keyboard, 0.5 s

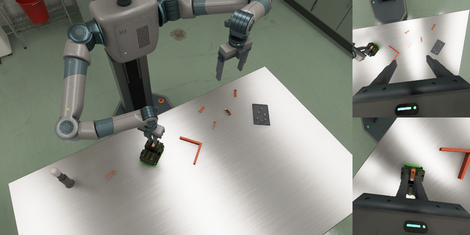R -121 1193 583, -1 100 1, 91 1 -41, 20. L 237 831 741, 2 100 -1, 88 -1 48, 105. Base. Camera 1293, 0 85 52, 100 0 0

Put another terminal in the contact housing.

R> a82 r19 s56 L> d21 f104 w25 k3 l2 x18
